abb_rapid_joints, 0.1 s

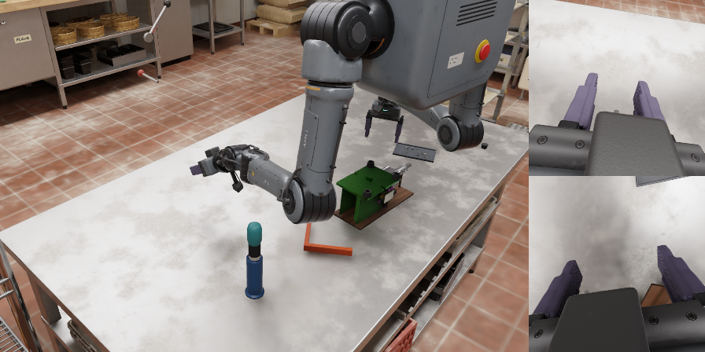R joints -12 -3 19 110 10 -98 32, 338 -366 863, 0 1 -100, -88 -47 -1, 94. L joints -10 12 -14 94 13 -26 13, 537 261 868, 85 7 -53, 8 -100 0, 46. Torso joints 548. Base. Camera -548 886 1616, 66 -53 -53, -62 -78 1
T_ROB_R: MoveAbsJ [-11.6,-3.0,18.7,109.9,10.3,-98.0,32.4], vmax, fine, tool0;
T_ROB_R: g_MoveTo 94.0;
T_ROB_L: MoveAbsJ [-9.6,12.2,-13.6,93.9,13.4,-26.5,13.0], vmax, fine, tool0;
T_ROB_L: g_MoveTo 46.0;
Set_torso [548.0];
Set_base [0.0,0.0,0.0];

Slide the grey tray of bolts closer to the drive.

T_ROB_R: MoveAbsJ [-10.7,-2.9,25.7,109.2,14.0,-98.7,34.2], vmax, fine, tool0;
T_ROB_L: MoveAbsJ [-9.5,12.1,-13.6,93.9,13.4,-26.5,13.0], vmax, fine, tool0;
